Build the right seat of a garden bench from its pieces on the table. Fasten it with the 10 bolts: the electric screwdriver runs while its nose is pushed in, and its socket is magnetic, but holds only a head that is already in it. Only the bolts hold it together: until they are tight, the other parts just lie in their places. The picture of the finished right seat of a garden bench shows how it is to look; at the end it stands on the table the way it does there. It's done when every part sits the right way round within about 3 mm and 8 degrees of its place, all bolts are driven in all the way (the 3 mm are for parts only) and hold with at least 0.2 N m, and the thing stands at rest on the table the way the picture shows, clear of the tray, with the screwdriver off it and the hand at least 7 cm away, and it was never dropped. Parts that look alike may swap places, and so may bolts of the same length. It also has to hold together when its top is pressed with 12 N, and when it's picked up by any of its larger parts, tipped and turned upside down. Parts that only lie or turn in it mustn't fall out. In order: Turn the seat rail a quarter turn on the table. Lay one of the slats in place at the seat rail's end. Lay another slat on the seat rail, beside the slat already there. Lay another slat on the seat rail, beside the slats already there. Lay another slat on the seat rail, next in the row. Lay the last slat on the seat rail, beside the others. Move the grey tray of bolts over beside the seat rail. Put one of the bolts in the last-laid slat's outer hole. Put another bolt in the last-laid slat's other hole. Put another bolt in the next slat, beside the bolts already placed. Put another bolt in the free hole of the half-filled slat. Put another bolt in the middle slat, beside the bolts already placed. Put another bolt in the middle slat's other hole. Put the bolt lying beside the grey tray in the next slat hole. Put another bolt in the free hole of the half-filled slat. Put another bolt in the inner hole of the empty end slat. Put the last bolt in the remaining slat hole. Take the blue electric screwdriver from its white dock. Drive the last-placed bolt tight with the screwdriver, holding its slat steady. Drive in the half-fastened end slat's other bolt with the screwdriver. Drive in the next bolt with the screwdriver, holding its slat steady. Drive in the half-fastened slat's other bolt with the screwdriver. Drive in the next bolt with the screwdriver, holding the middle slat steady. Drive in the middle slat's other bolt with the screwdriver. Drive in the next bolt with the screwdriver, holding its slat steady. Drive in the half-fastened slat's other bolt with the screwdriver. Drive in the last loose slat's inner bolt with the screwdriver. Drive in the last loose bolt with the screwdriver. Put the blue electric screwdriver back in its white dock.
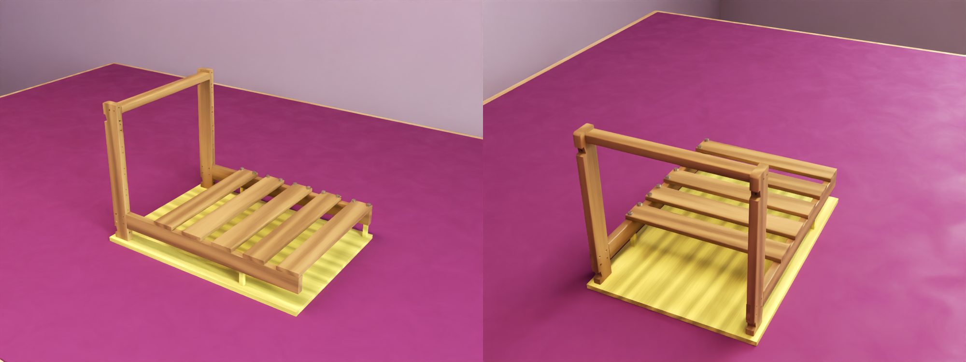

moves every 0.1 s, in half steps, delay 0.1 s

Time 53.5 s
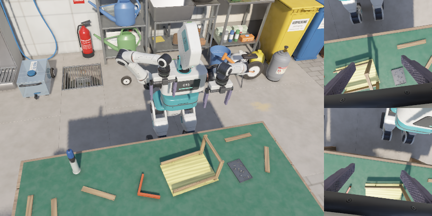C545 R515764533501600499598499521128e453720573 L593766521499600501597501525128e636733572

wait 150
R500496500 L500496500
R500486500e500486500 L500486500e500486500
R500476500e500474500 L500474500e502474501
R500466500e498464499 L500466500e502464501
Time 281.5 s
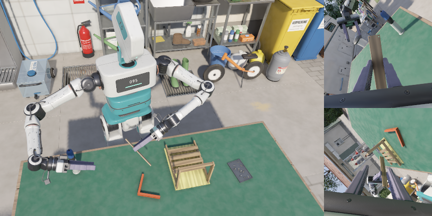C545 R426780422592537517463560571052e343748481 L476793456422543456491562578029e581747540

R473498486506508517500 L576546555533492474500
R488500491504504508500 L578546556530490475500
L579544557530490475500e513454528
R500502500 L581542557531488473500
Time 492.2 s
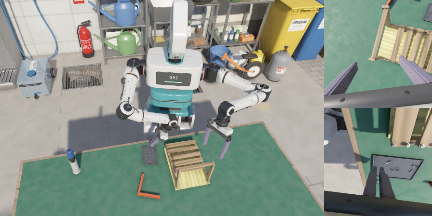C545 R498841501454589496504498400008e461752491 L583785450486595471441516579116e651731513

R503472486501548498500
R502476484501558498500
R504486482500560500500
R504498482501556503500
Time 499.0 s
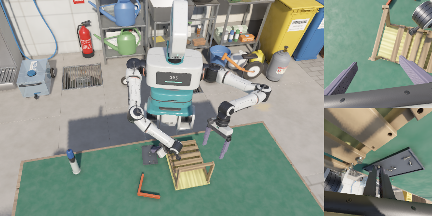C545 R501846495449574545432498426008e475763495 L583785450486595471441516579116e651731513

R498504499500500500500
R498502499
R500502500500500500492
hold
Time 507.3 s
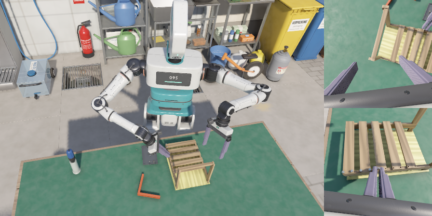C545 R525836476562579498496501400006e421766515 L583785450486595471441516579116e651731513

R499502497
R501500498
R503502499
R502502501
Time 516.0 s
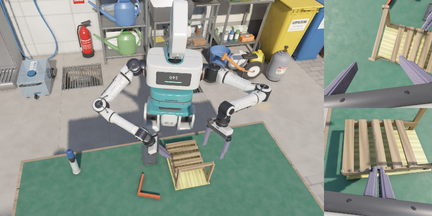C545 R525838476562579499496502400006e422770517 L583785450486595471441516579116e651731513

hold
R500500500
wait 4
R500496500
R497490501
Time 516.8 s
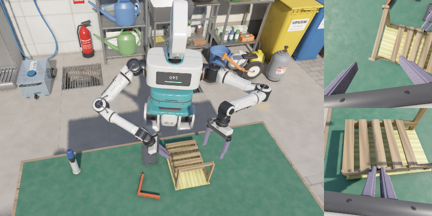C545 R525838476562579499496502400011e422770517 L583785450486595471441516579116e651731513

R498484499502502501500
R498478499504504501500
R498472499508512501500
R494472500517524500500
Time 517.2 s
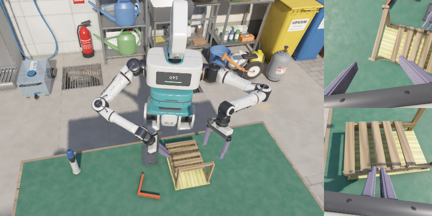C545 R524835476561579499494503400011e421769517 L583785450486595471441516579116e651731513

R487480500527536501500
R482490498537548503500
R480494497542554502500
R477496498542558502500
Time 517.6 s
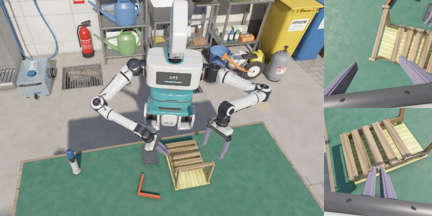C545 R522830477560580498467522408011e419767517 L583785450486595471441516579116e651731513

R477498500543560505500
R477498498544560503500
R478500496542560502500
R478502496542562502500
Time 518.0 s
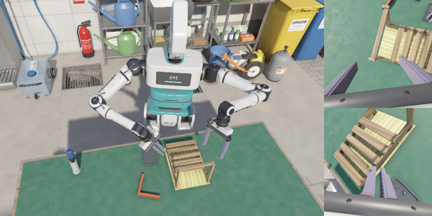C545 R517829477557582498432546443011e417766519 L583785450486595471441516579116e651731513

R478502496541562504500
R477502498539562504500e490492505
R477502498538562501500
R477504498538562501500
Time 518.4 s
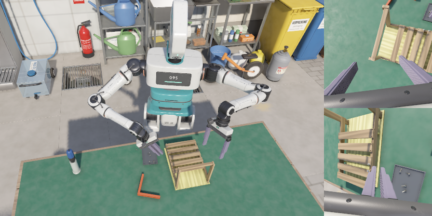C545 R512829477554584498416554497011e415765521 L583785450486595471441516579116e651731513

R477506498540564502500
R480508497539564504500
R481508495537564503500
R480508497536564500500
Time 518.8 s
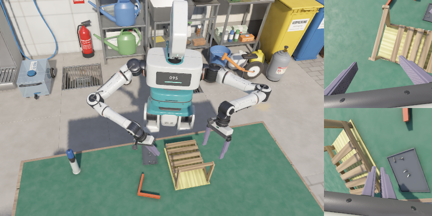C545 R508830476552585497428546552011e413765522 L583785450486595471441516579116e651731513

R477510498536564500500
R479512499535564502500
R479514499533564502500e495496507
R477514498533564502500
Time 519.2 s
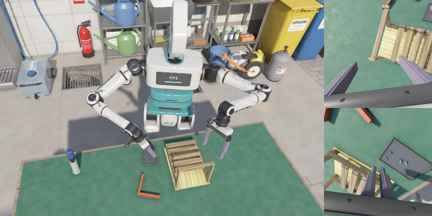C545 R504832475549587496464525590011e412766524 L583785450486595471441516579116e651731513

R480518497530556500500
R484526496523546500500
R488530498515532501500
R494528500508518501500
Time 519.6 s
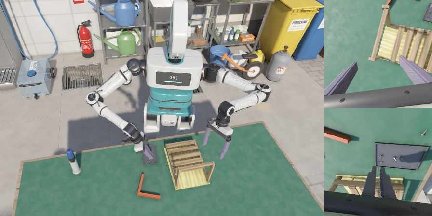C545 R500836474547588494506503600011e412766526 L583785450486595471441516579116e651731513

R497524501504508499500
R498518499
R498508499
hold
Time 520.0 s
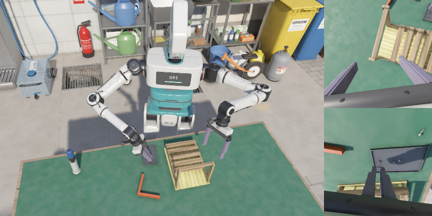C545 R499841474546588494515499599011e412768527 L583785450486595471441516579116e651731513

hold
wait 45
R500502500500500500503
R501504503500500494500
R501506503499500485500
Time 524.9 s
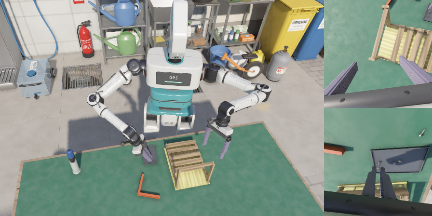C545 R499842474546588494515499599011e412768527 L583785450486595471441516579116e651731513

R499510502497500473500
R499514502496500464503
R497516501495502466496
R498514499494502475500
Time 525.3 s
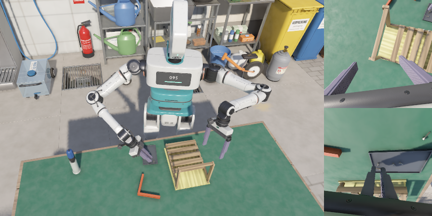C545 R499844475562578493514498599014e410770533 L583785450486595471441516579116e651731513

R500510500497500484500
R502508501
R502506501
R502506501
